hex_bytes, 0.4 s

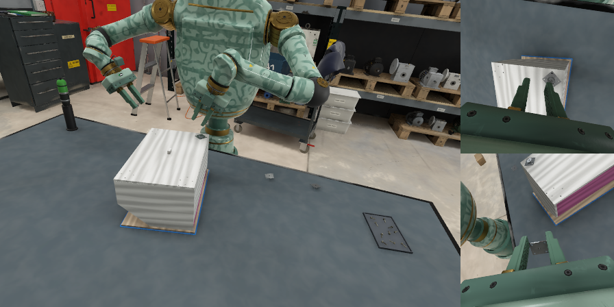R -311 354 913, 65 74 -17, -38 13 -91, 31. L -70 351 806, -38 92 11, 88 40 -25, 27. Base. Camera 574, 5 51 86, 100 -10 0

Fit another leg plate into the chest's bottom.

BBC8AD7A987EB4F6EDC6E7E874F78CA3685551DC0D800800800
